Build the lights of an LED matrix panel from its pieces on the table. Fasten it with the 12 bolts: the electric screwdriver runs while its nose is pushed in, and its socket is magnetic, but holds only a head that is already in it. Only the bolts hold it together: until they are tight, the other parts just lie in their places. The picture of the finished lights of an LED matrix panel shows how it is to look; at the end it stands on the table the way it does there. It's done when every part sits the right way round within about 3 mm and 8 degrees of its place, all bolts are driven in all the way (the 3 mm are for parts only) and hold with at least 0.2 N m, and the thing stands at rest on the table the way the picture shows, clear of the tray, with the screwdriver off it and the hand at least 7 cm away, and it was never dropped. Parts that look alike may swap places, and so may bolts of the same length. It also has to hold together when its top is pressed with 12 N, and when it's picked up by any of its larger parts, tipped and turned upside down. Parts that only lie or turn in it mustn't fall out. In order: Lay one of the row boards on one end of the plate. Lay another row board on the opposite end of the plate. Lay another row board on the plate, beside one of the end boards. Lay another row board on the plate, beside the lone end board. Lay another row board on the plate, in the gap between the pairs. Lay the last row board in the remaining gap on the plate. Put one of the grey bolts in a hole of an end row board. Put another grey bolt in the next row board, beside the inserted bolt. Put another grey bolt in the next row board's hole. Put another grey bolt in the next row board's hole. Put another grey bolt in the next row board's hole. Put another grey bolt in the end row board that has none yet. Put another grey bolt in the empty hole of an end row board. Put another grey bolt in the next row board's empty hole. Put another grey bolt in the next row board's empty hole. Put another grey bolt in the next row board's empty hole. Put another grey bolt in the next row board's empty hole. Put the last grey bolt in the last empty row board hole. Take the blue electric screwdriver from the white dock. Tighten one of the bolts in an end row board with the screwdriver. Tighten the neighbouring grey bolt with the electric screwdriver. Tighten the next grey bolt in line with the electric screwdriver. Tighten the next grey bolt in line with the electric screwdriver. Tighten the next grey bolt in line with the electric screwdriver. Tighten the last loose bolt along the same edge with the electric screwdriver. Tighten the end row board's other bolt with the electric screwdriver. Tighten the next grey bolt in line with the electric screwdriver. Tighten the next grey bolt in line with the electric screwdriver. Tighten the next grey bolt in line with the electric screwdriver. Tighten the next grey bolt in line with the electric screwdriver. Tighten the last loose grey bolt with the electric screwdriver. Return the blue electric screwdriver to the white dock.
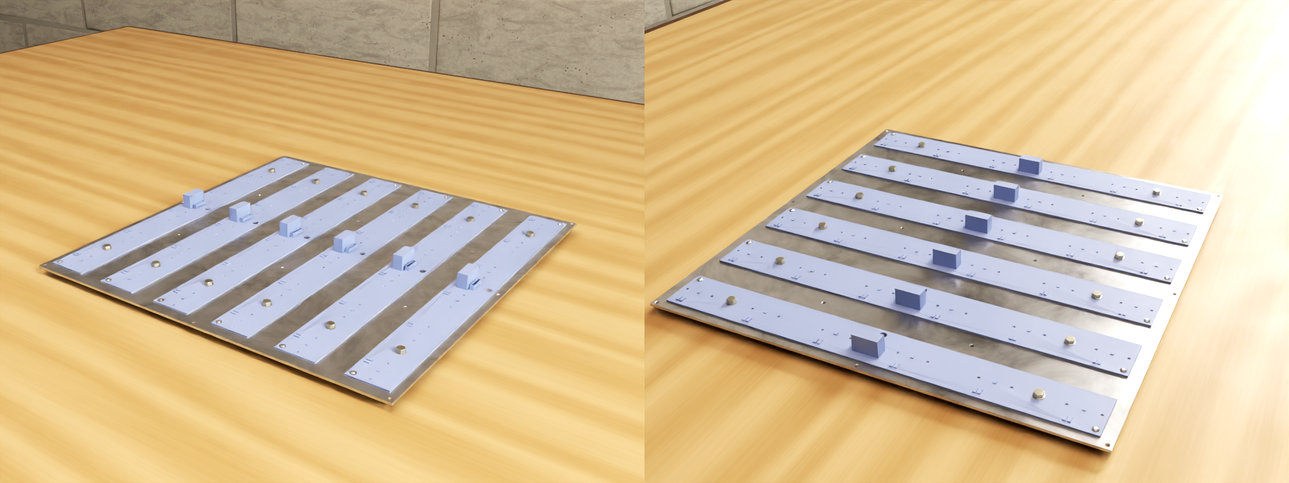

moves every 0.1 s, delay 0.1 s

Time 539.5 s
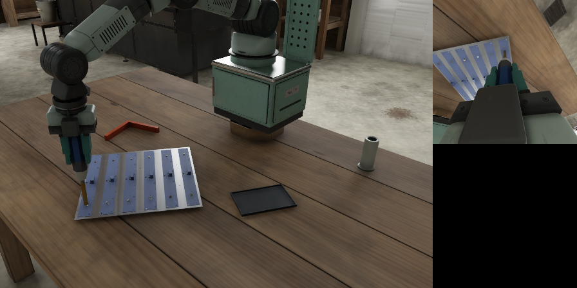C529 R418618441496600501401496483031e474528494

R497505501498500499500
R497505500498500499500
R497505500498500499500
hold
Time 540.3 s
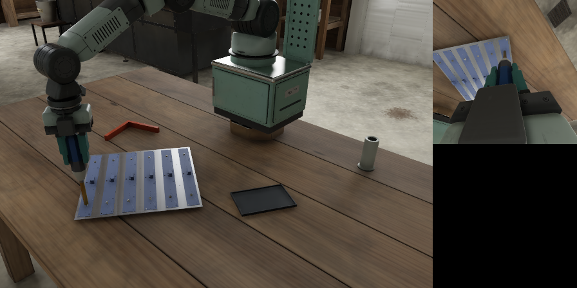C529 R416619442501600499401500483031e470530495

R499505499
hold
hold
R500505499499500501500
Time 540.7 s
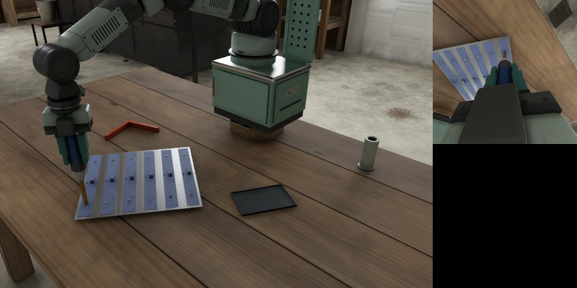C529 R416619442501600499401501483031e470530496

hold
hold
R499506499
hold
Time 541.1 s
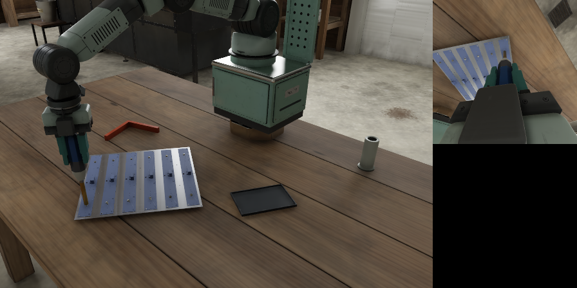C529 R416619442501600499401501483031e470530495

R500506499
hold
R500507500
hold
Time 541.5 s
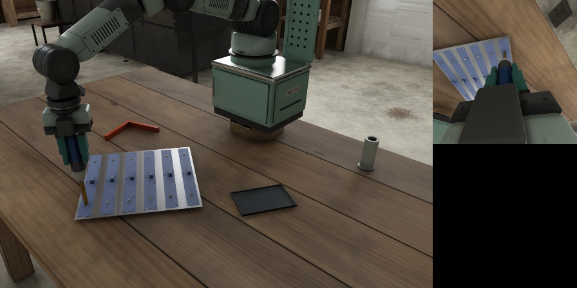C529 R416619442501600499401501483031e470531495

R500506499
hold
R499507499
hold
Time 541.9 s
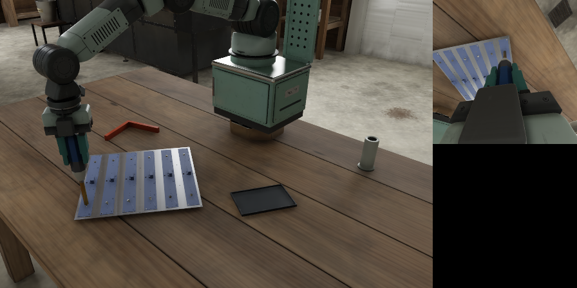C529 R416619442501600499401501483031e470531495

hold
hold
hold
hold
